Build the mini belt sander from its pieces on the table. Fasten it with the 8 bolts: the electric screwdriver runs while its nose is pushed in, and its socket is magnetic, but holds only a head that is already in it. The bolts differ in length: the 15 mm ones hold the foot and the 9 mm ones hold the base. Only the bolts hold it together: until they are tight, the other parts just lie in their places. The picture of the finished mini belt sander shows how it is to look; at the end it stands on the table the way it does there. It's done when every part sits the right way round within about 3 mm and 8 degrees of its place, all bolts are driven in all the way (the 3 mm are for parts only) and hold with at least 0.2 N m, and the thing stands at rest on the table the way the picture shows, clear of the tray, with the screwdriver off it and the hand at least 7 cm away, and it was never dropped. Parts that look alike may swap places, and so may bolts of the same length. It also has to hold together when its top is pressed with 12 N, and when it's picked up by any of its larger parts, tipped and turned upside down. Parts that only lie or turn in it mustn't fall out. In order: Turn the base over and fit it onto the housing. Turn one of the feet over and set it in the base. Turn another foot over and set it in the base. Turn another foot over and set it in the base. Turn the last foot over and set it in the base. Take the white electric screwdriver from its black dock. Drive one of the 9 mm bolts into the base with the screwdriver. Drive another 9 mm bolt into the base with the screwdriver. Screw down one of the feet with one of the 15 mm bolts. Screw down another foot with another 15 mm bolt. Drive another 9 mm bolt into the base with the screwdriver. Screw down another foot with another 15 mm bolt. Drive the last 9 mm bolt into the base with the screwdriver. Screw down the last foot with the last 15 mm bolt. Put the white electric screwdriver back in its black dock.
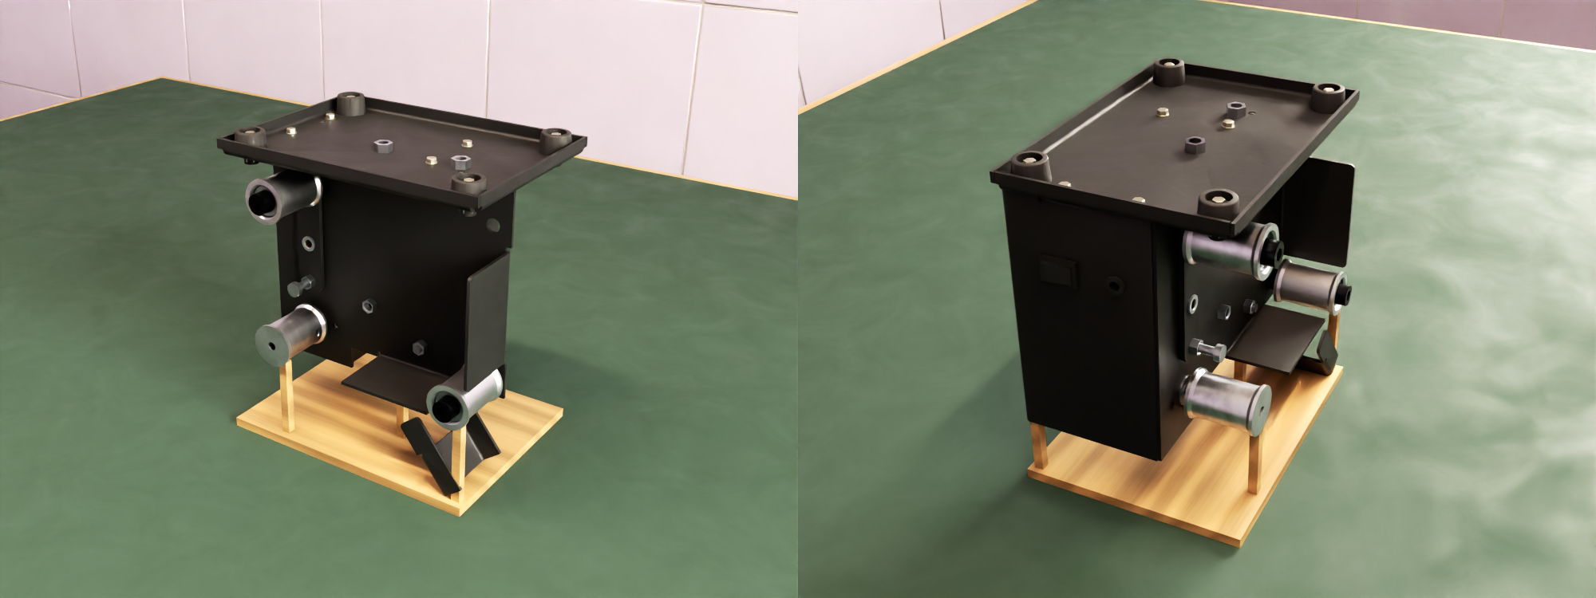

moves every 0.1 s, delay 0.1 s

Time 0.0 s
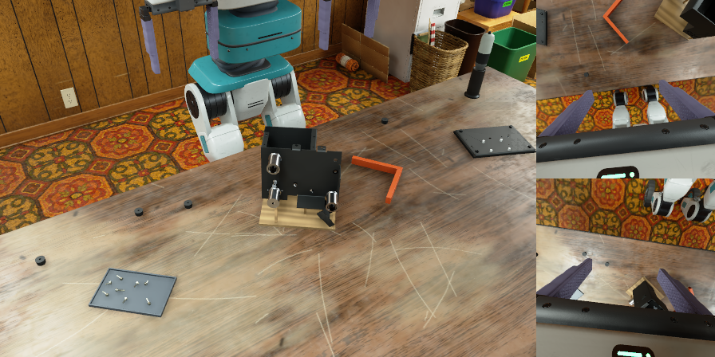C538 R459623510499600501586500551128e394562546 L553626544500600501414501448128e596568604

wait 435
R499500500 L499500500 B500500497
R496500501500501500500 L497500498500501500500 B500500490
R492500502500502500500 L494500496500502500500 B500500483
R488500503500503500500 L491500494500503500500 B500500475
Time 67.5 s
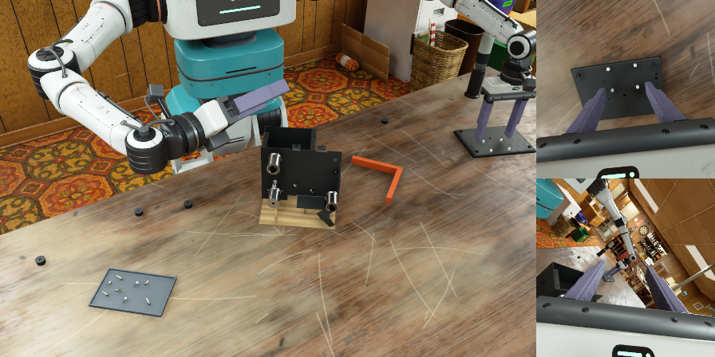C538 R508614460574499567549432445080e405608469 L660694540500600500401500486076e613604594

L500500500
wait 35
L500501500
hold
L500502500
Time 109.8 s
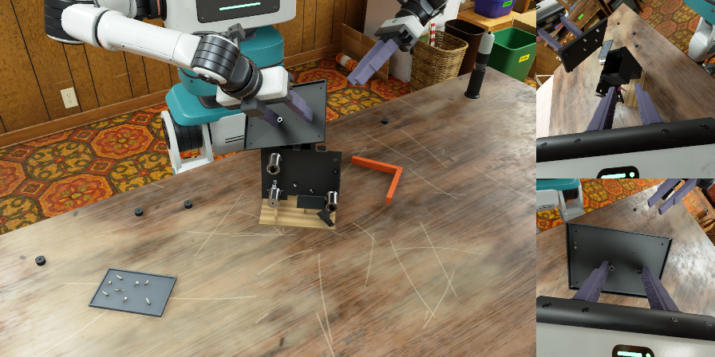C538 R518633467546573550589468467064e419580469 L556636513435561456479542588036e608595616

R507510506486497511500 L524531534508505485500
R507509505486497511500 L522532534508505485500
R507509505487497512500e527477510 L521533536508504486500
R507508505487498512500 L521534536507504486500e491490515
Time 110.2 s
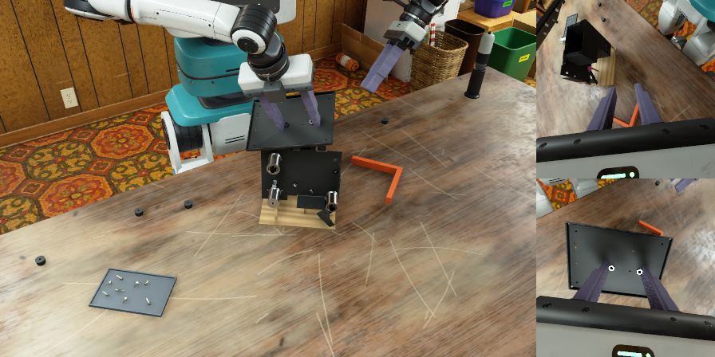C538 R522638470527591532596480479064e433568473 L567652530450581469495533594036e603588625

R507508505486498511500 L522536537507505485500
R507509505486497511500 L522535536508505484500
R506507504487497511500 L522534536508504485500
R505509504489498510500 L522534536507504485500
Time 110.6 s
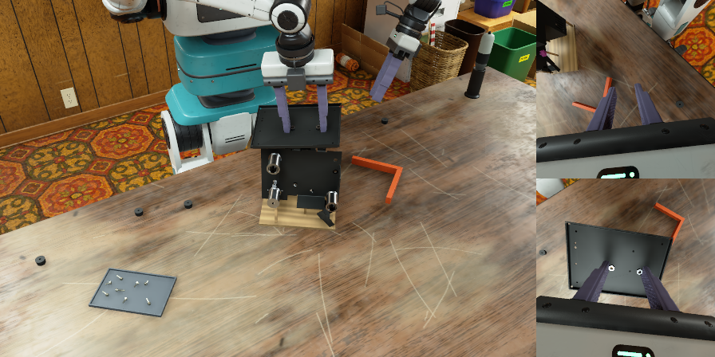C538 R525642472511598514598491485064e443562478 L575666544465592481507523597036e600585630

R505511504491498508500 L521533535507504485500
R504512503494498505500 L520532534508504485500
R503512501496499503500 L520531533507504486500
R501510500 L518529529506503488500
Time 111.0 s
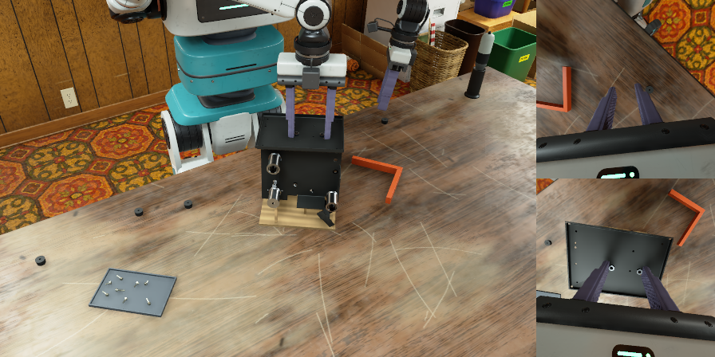C538 R527648473500600501599500488064e454561483 L586682562488599494518508598036e597579631

R500506500 L514527523505502490500
R499502500 L509524516504502492500
R499500500 L506519510
L503513505501501498500
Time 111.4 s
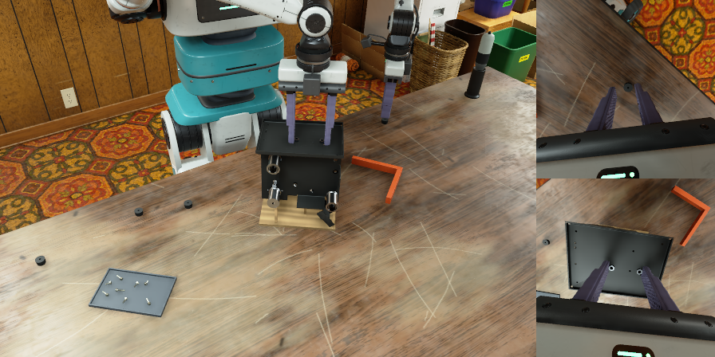C538 R527650473500600501599500488064e455562483 L590693569499600500521500598036e599580629

L501507502
L501503500
hold
L500500500
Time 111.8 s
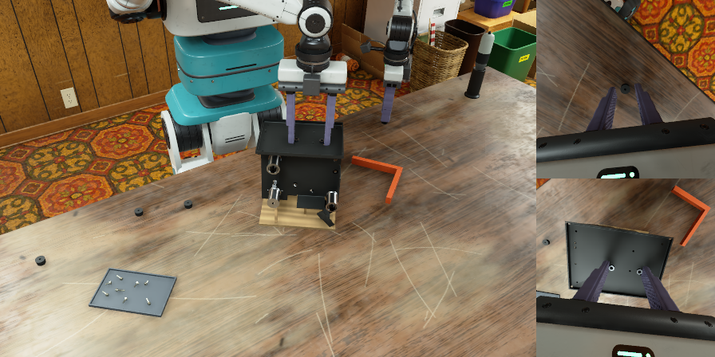C538 R527650473500600501599500488064e455562483 L591695570500600500521500598036e600581628

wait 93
R500499500
R500500500 L500501500
R500501500500500501500 L500503500
R500503500 L500504500
R500504500 L500505500
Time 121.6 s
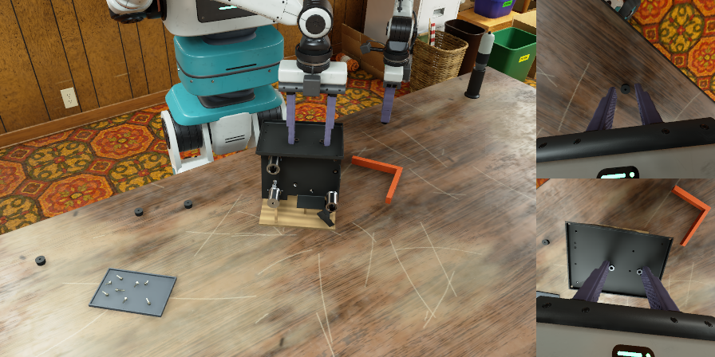C538 R527651473500600501599500488064e455562483 L591696570500600500522500598036e601582627

R500504500 L500505500499499499500
R500502501 L500504500
L499503500
R500500500 L500502500500500500464
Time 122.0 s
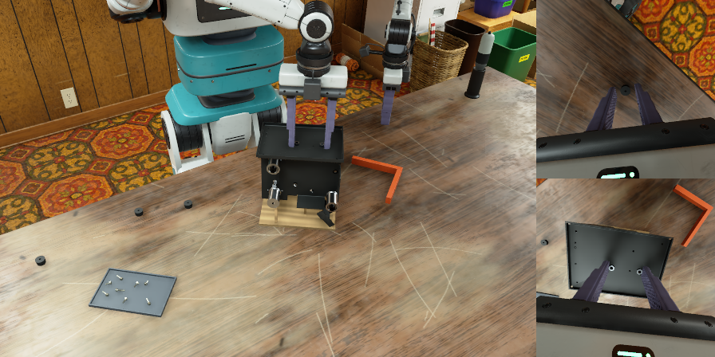C538 R527653473500600501599500488064e456563483 L591698570501600499521500598036e601583627

R500501500
R500502501
hold
hold
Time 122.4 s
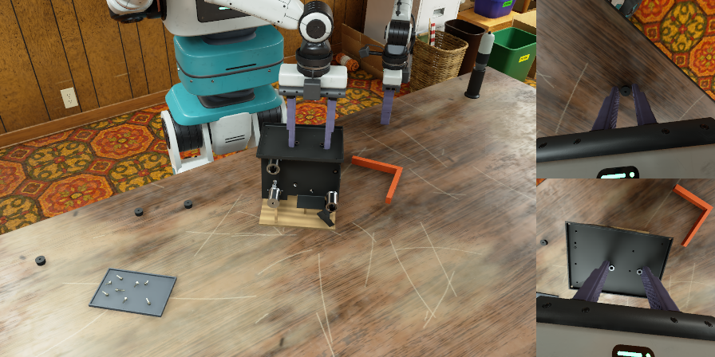C538 R527653473500600501599500488064e456563483 L591698570501600499521501598019e601583627

hold
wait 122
R500502501500500501516
hold
hold
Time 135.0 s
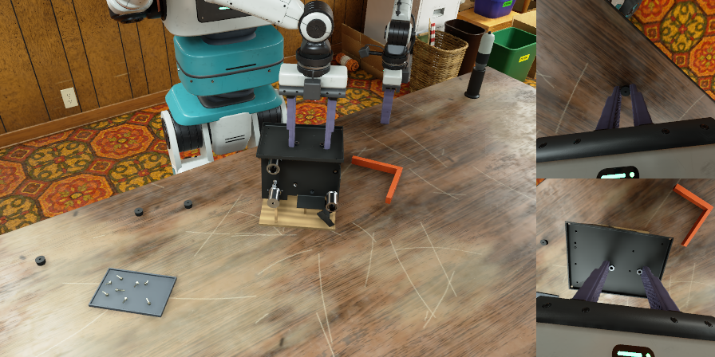C538 R527653473500600500599500488064e456563483 L591698570501600499521500598018e601583627

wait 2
R499502500
R499501500 L500500500
R499499500 L500499500
R499497500501500500500 L499496500
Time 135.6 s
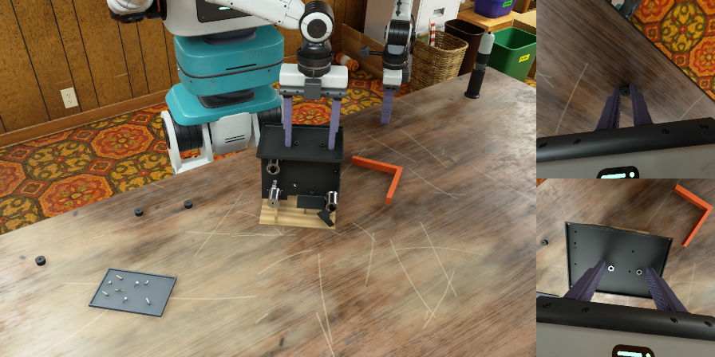C538 R527653473499600500599501488080e456563483 L591698570501600499521500598018e601583627

R500492500500500499500e497494502 L499491499500501501500
R500489500500500497460 L497486496500501502500e495497507
R500488501500500494460 L493482491499501505500
R499488500500500491460 L487479484498501508500
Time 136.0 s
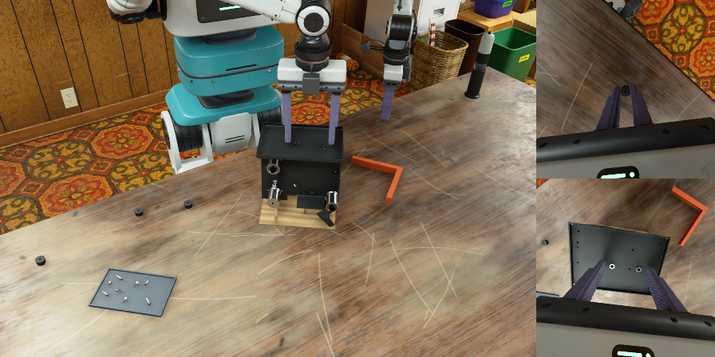C538 R527649474503600501599497488080e454561483 L590693568498600499522501598018e600581628

R499489499500500488460 L481477476498502511500
R498491500501500485480e465491493 L476477470498503514500
R498492501501500483500 L473477464497503517500
R498493501500500482500 L471476460496503518500
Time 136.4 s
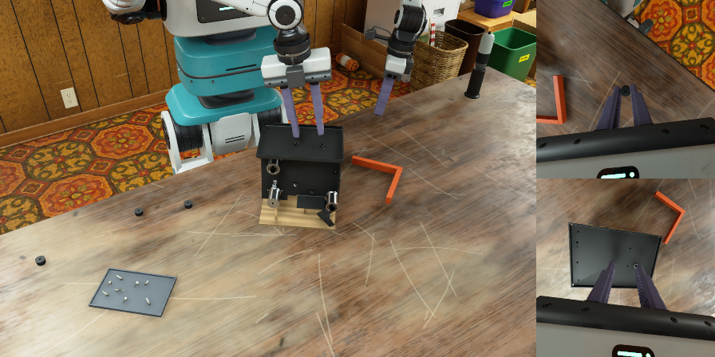C538 R526644474526597501596474488032e437557480 L579682555477597495524510596018e602586626

R498493501501500482500 L471475459496503519500
R498492501501500482500 L471475460496503519500
R498492501501499482500 L471475460496503518500
R498492501501499482500 L470474461496503518500
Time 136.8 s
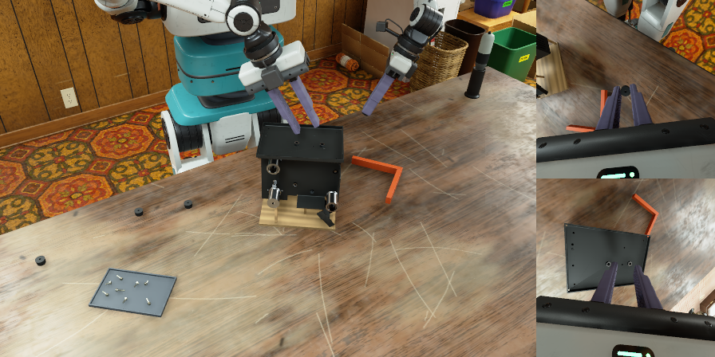C538 R525641474552585502585449488032e419559477 L567670537450586492524523594018e608597615

R497492501501500482500 L470473461496503518500
R497492501501500482500 L471473462496503518500
R498492501500500483500 L471473463496503518500
R498491501500500482500e473513501 L471473462496503518500e503519464
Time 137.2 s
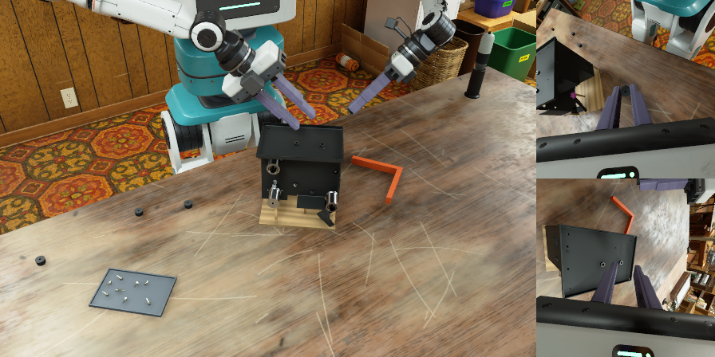C538 R524637474573568503568428488032e404565476 L554658520428569490521535591018e612608601

R497491501501500482500 L472473463496503518500
R496491500501500482500 L473473462497502518500
R496490501501499482500 L472473462497502518500
R496490502501499483500 L473473463496502518500
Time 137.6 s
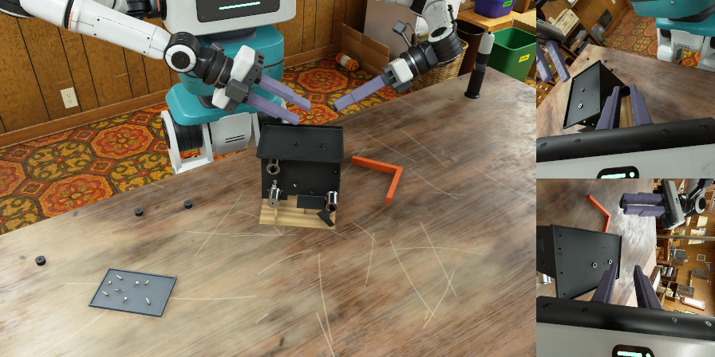C538 R523633475589545504545412487032e392576476 L541646503412546492515544589018e611617583

R496492501500500485500 L478477469496502515500
R498493502500500487500e481545503 L483482475497502513500
R498493502500500488500 L485483477498501512500e491510475
R497494500501500489500 L484483476498501511500
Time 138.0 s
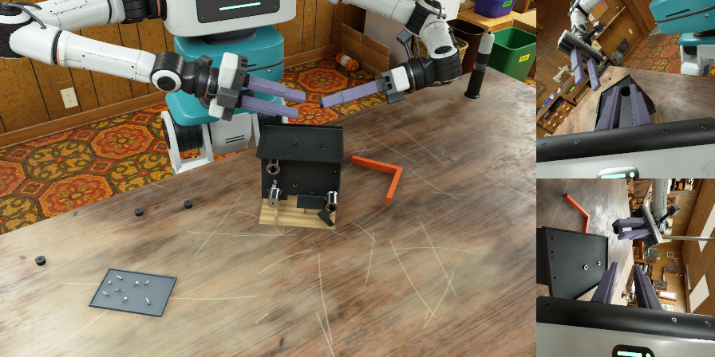C538 R521629475596526504526404487032e383596478 L533637491404526493507550586018e607624570

R497494501501499489500 L484482477497501510500
R496495501500500489500 L484482477498501511500
R496494501500500488500 L484482477498502511500e481519474
R497493501500500488500 L484483479497502511500e476523474
